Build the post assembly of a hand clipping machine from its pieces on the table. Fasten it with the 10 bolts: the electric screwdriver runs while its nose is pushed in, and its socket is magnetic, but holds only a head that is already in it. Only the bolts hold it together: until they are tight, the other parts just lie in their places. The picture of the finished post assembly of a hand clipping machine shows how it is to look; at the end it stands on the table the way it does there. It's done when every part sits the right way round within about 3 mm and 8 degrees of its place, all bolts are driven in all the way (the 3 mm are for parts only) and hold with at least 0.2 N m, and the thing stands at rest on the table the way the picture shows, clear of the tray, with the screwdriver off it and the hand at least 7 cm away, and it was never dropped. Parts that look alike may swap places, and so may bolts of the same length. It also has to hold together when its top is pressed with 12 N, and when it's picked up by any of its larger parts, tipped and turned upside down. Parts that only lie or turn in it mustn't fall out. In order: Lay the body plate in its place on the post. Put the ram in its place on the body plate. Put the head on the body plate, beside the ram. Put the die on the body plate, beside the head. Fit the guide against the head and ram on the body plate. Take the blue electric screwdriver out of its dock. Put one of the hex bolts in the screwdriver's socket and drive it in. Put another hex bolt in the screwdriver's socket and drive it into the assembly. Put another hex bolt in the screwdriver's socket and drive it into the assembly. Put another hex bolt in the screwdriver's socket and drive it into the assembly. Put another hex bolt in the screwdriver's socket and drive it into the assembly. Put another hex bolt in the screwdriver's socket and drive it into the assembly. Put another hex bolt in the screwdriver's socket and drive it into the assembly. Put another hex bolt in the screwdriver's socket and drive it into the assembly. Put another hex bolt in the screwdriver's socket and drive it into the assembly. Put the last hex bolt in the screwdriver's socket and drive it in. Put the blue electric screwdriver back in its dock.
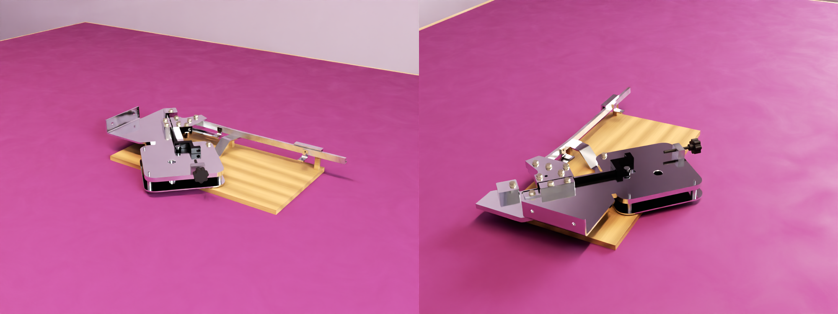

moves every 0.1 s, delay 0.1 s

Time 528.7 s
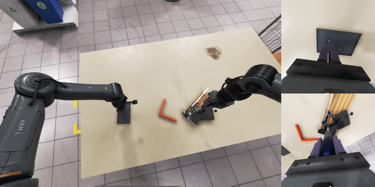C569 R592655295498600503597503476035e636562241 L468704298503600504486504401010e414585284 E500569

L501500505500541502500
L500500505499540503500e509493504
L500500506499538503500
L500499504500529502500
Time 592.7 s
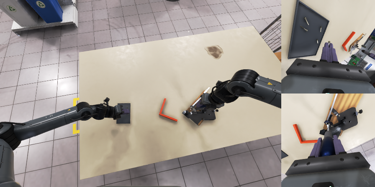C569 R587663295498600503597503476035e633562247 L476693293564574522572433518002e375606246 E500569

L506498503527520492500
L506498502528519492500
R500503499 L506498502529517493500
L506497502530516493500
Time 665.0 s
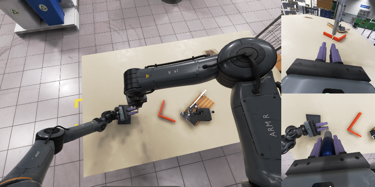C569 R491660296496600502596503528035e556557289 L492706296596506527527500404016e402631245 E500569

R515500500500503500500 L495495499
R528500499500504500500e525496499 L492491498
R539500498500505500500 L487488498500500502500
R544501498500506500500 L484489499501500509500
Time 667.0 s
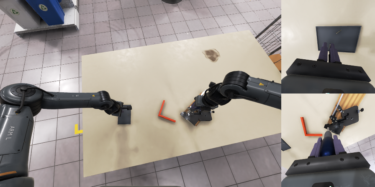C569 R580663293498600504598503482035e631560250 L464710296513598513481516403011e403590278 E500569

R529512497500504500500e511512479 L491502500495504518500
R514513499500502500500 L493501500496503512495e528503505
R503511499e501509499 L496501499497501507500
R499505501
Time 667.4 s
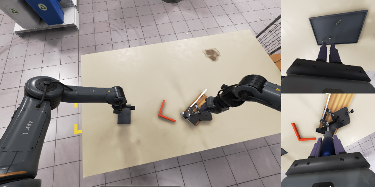C569 R593667291498600503597503476035e636562241 L459710296487599506471502404014e418590283 E500569

L501502499500500501504
hold
L501500500500500500500
L500500500
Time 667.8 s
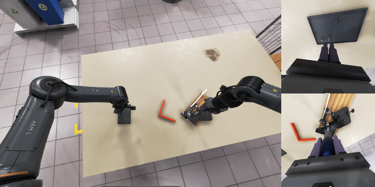C569 R593668291498600504597503476035e636564241 L459709296484599506471501404008e420590284 E500569

hold
hold
R500499501
hold
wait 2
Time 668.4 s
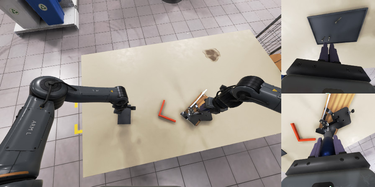C569 R593668291498600504597503476035e636564241 L459709296484599506471501404008e420590284 E500569

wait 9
R500500500
R500501500
R500501500
R500501500
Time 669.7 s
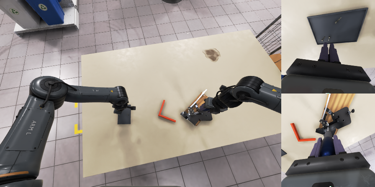C569 R593668291498600504597503476035e636564241 L459709296484599506471501404008e420590284 E500569

hold
R500501500
R500501500
R500502500
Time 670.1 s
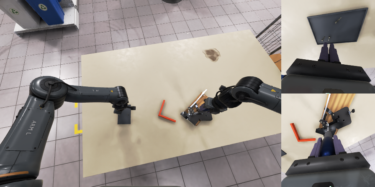C569 R593669291498600504597503476035e636564242 L459709296484599506471501404008e420590284 E500569

R500502500e501505498
R500502500
R500501500
hold
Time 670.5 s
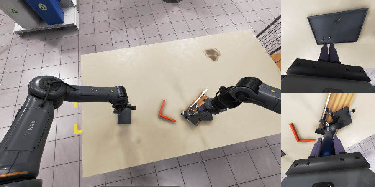C569 R593669291498600503597503476035e636565241 L459708296484599506471501404008e419589284 E500569

hold
hold
hold
hold
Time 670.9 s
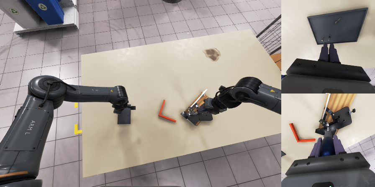C569 R593670291498600504597503476035e636565242 L459708296484599506471501404008e419590284 E500569

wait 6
R500500500
R500502500
R500502500
R500502500
hold
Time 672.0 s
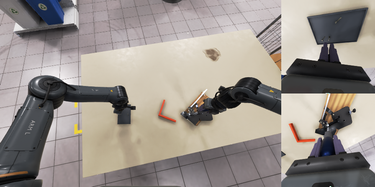C569 R593670291498600504597503476035e636565242 L459708296484599506471501404008e419590284 E500569

hold
hold
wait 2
R500500500e502509495
R500502500
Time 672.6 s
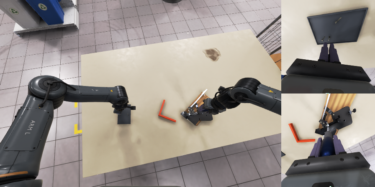C569 R593671291498600504597503476035e635565242 L459708296484599506471501404008e419590284 E500569

hold
R501502500 L500504500501500503500
L500511499502500506500
R501503499 L501514499502500507500
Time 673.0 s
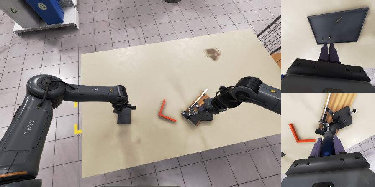C569 R593669291498600503597503476035e636566241 L459707296483598506471501404008e420589284 E500569

R500503499 L500514500501500506500e516516497
R500503499 L500511501501500503500
L499507501e500511496
R500503500
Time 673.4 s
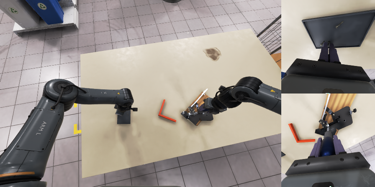C569 R593669291498600503597503476035e636566241 L459713296475596508471501404008e427595283 E500569

L498502500500500500497
hold
R500503499
L499502500500500501507
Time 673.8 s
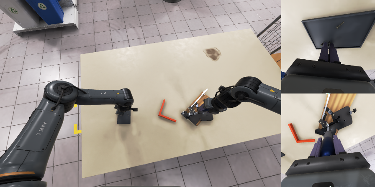C569 R593670291498600503597503476035e636566241 L459713296475596508471501404008e426596282 E500569

R500504500
L499502500500500500500
hold
R500503499 L498502499500500500497
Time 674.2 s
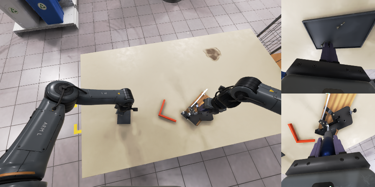C569 R593670291498600503597503476035e636566241 L460713296474596508471500404005e427596282 E500569

hold
L500500500
L500500500500500500507
hold
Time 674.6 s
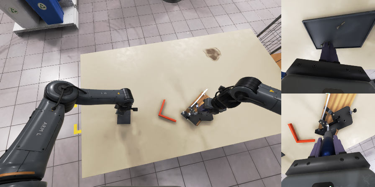C569 R593670291498600503597503476035e636566241 L460713297475596508471501404005e427596283 E500569

L499500499500500500497
hold
hold
R500504500 L500500500500500500507
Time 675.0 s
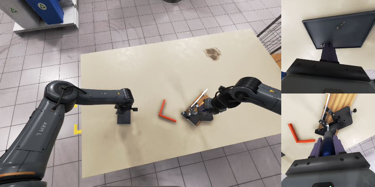C569 R593670291498600503597503476035e636566241 L460713296475596509471501404002e427596283 E500569

hold
hold
hold
hold
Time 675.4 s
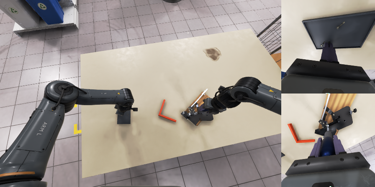C569 R593670291498600503597503476035e635566242 L460713296475596509471501404002e427596282 E500569

hold
R500504499
hold
hold
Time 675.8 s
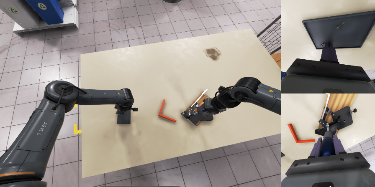C569 R593671291498600503597503476035e636566241 L460713296475596509471501404002e427596283 E500569

hold
R500504500
hold
hold
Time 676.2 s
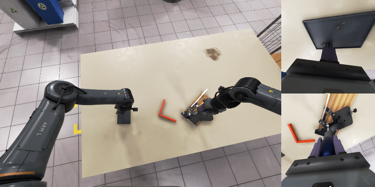C569 R593671291498600503597503476035e635566242 L460713296475596509471501404002e427596283 E500569

R500504499 L499497500
L500491499499500499500
L502490499498500495500
L504495498496500489500
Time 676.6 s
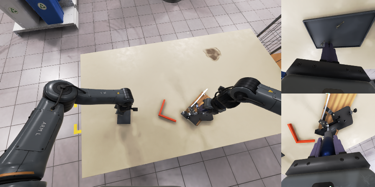C569 R593671291498600503597503476035e635566242 L460711296475597508471501404002e426595283 E500569

R500504500 L505501495495500484500
L506504494495500483500
L506506496496500486500
R500504499 L503508498
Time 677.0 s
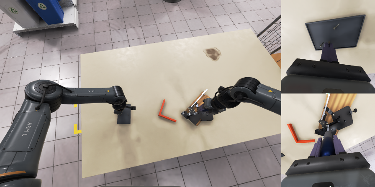C569 R593671291498600503597503476035e635567242 L462711295495600502471500404002e413593281 E500569

L501508499499500498500
L500506499
L499504500
hold
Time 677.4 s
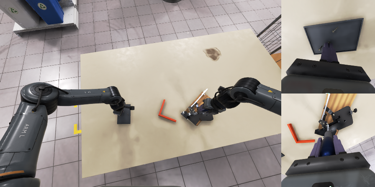C569 R593671291498600503597503476035e635567242 L463713294502600499471500404002e411594280 E500569

L499502499
L500498499
L501489500501499499500
L503476501501498496500
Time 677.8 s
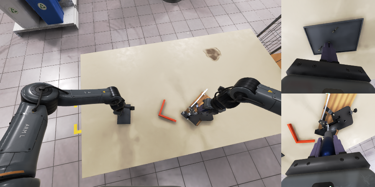C569 R593671291498600503597503476035e635567242 L463713294502600500471500404002e411594280 E500569

L507474500502496489500
L513483499504492478500
L518491498505489469500
L520495498505488466500
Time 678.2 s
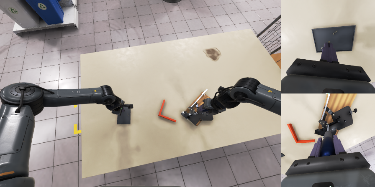C569 R593671291497600503597503476035e635567242 L468703294525597506481511402002e392591272 E500569

L521496500504488465500
L520495501503489464500
L519494500502490463500
R500504500 L518493499500491463500
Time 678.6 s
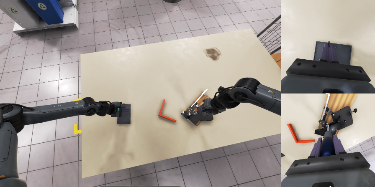C569 R593671291498600503597503476035e635567242 L476701294563576516503518402002e381598260 E500569

L517493499499493463500
L516493499498494463500
L517496498498496466500
L521502499498497473500
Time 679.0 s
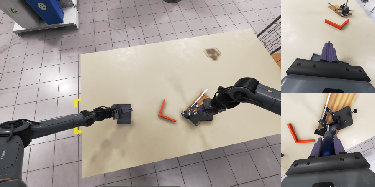C569 R593672291498600503597503476035e635567242 L483697294591532524523509403002e382613248 E500569

L522506501498498482500
L518508502499499492500
L510508502
L504505501
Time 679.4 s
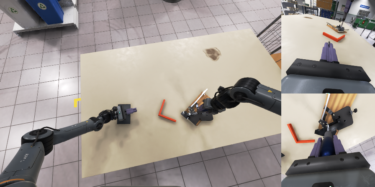C569 R593671291497600503597503476035e635567242 L491699295596506526526500404002e394627243 E500569

hold
L499500500
hold
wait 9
R500500499
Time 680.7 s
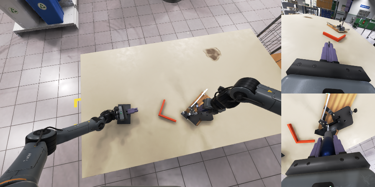C569 R593672291498600503597503476035e635567242 L492700295596506527527500404002e396628244 E500569

R499494499
R499487500
R499479501
R493473501500499500500
